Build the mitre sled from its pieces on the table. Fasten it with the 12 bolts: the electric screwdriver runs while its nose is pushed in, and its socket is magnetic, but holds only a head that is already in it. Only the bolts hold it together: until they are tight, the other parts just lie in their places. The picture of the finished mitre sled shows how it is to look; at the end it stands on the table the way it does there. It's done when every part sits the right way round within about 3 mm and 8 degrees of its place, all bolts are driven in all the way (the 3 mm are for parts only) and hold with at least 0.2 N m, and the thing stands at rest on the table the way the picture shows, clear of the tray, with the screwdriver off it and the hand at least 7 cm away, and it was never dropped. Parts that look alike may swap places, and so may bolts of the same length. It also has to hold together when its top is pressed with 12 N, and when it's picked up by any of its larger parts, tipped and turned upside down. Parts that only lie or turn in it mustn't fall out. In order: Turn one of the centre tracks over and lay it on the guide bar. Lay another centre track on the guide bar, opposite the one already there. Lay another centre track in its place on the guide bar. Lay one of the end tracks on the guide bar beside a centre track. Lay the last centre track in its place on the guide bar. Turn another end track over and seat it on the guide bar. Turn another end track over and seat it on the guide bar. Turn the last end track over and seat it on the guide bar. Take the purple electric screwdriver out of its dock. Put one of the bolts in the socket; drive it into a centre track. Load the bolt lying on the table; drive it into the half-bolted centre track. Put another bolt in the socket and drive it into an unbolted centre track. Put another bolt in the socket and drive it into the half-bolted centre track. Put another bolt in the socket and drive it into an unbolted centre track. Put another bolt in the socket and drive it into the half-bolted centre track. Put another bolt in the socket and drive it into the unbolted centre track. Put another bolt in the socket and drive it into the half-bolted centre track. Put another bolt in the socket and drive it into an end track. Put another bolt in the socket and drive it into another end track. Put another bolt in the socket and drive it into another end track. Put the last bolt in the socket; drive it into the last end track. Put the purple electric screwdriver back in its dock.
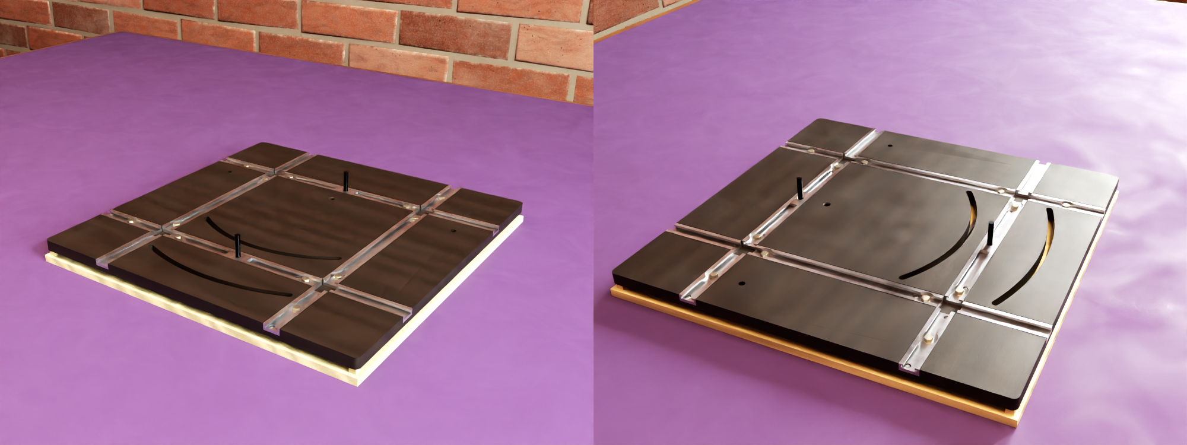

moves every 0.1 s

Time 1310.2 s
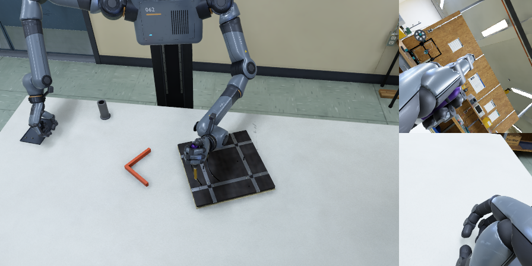C545 R343756501544589491452515414002t517533608i525560609m506543574r487540566e345635573 L485708433408472471465522591000t569406579i525454584m506465571r487464571e550711550

R466500505499499512500 L505506493500499500500
R468503507499500511500 L504508495
R469503505499500510500 L504505496
R471508506499500509500e500504492 L504508497500499499500
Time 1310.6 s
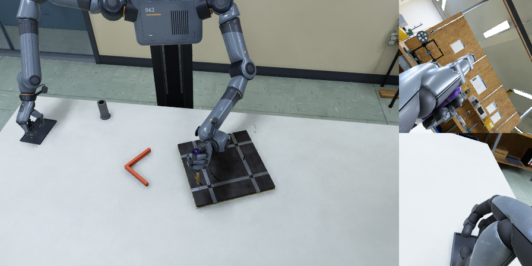C545 R328757503529595490451505413002t517533608i525560609m506543574r487540566e345636574 L487711431409472471464522591000t569406579i525454584m506465571r487464571e549711548

R476511505498499507500 L503508497e497500497
R485511501498499505500e500508489 L501507498
R490512505499500503500 L501506499
R497506500 L500503500
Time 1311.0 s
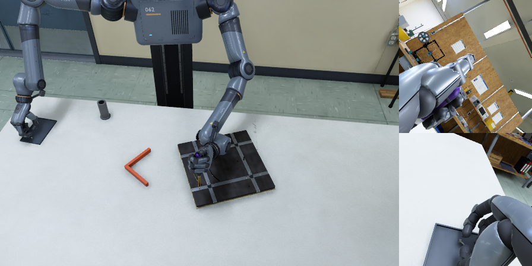C545 R320761504522597488452500412002t517533608i525560609m506543574r487540566e344638570 L488714430409472470463523590000t569406579i525454584m506465571r487464571e547710547

R499506503 L500503500
R500502500 L500501500
L500500500500500500500
hold
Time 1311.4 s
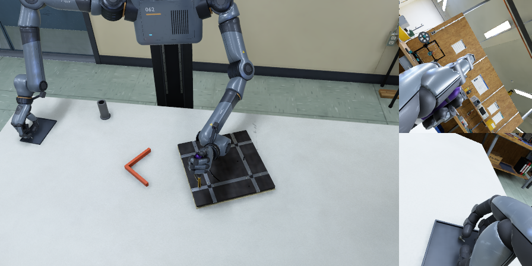C545 R320763505521597487452499412002t517533608i525560609m506543574r487540566e344639569 L488715429409472470463522590000t569406579i525454584m506465571r487464571e546710546

hold
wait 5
L501499501
hold
L501500501
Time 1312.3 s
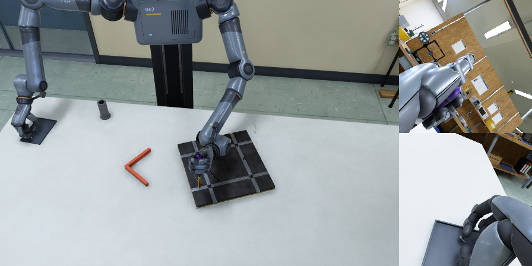C545 R320763505521597487452499412002t517533608i525560609m506543574r487540566e344639569 L488715430409472470463522590000t569406579i525454584m506465571r487464571e547710547

L501501500
L502501500
L501501500
L500502500
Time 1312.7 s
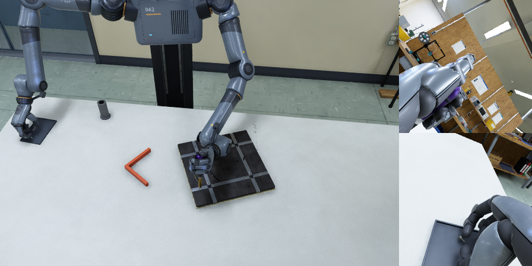C545 R320763505521597487452499412002t517533608i525560609m506543574r487540566e344639569 L489716430409472470463522590000t569406579i525454584m506465571r487464571e547710546

L499503500
L499504500
L500505500
L500499500
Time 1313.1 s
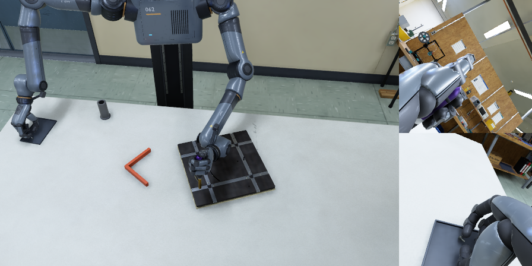C545 R320763505521597487452499412002t517533608i525560609m506543574r487540566e344639569 L489717429409472470463523590000t569406579i525454584m506465571r487464571e546710546

hold
hold
hold
hold
hold
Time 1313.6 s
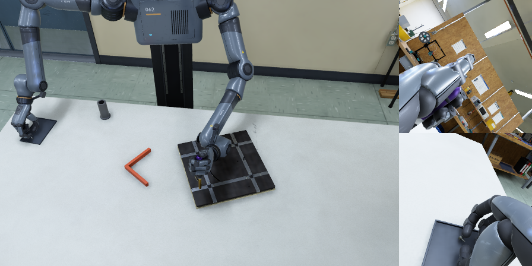C545 R320763505521597487452499412002t517533608i525560609m506543574r487540566e344639569 L489717429409472470463522590000t569406579i525454584m506465571r487464571e546710546

hold
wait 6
L499500501
L499500502
L499501502
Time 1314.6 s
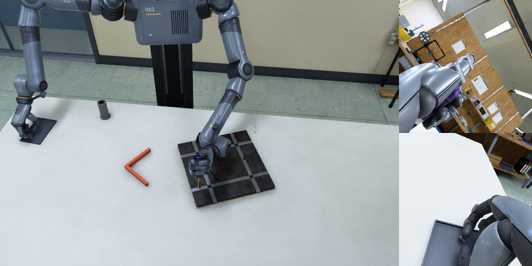C545 R320763505521597487452499412002t517533608i525560609m506543574r487540566e344639569 L489717430409472470463522590000t569406579i525454584m506465571r487464571e546710546

hold
L499500499
L500500498
L501500499
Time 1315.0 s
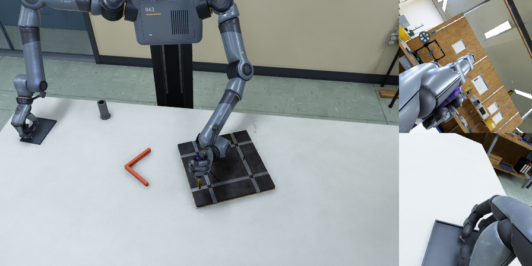C545 R320763505521597487452499412002t517533608i525560609m506543574r487540566e344639569 L488717429409472470463522590000t569406579i525454584m506465571r487464571e545710546

L502500500
L502500502
L501500503
L499500502
